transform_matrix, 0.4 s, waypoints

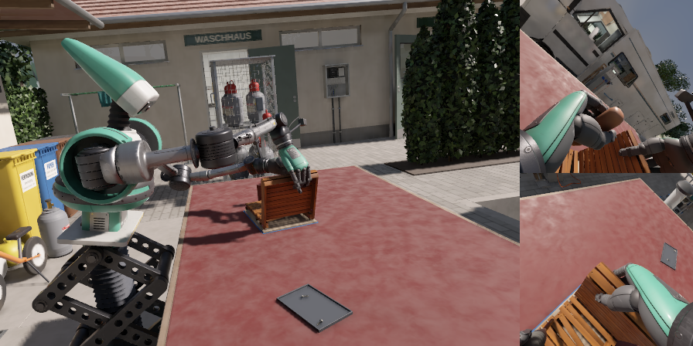R 631 15 161, 4 38 -92, 42 -85 -33, 0, tips 24 43 125, 20 66 123, 3 49 125, -12 54 121, -28 103 103. L 649 136 198, 24 -97 1, -97 -24 1, 21, tips 14 -27 125, 21 -63 126, 4 -63 125, -13 -63 121, -27 -70 110. Base. Camera 359 -1144 481, 12 97 -22, 99 -14 -9
right matrix: 0.907 0.420 0.040 0.631 0.375 -0.845 0.380 0.015 0.193 -0.330 -0.924 0.161; gripper: 0.000; thumb: 0.024 0.043 0.125; index: 0.020 0.066 0.123; middle: 0.003 0.049 0.125; ring: -0.012 0.054 0.121; little: -0.028 0.103 0.103
left matrix: 0.004 -0.971 0.239 0.649 0.006 -0.239 -0.971 0.136 1.000 0.005 0.005 0.198; gripper: 0.021; thumb: 0.014 -0.027 0.125; index: 0.021 -0.063 0.126; middle: 0.004 -0.063 0.125; ring: -0.013 -0.063 0.121; little: -0.027 -0.070 0.110
base: 0.000 0.000 0.000

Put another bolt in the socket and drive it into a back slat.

right matrix: 0.908 0.417 0.049 0.630 0.378 -0.862 0.337 0.015 0.183 -0.287 -0.940 0.160; thumb: 0.023 0.087 0.097; index: 0.020 0.055 0.120; middle: 0.005 0.034 0.118; ring: -0.012 0.055 0.121
left matrix: 0.000 -0.972 0.235 0.649 0.004 -0.235 -0.972 0.137 1.000 0.001 0.003 0.199; gripper: 0.006; thumb: 0.015 -0.031 0.124; index: 0.021 -0.062 0.125; little: -0.028 -0.065 0.109
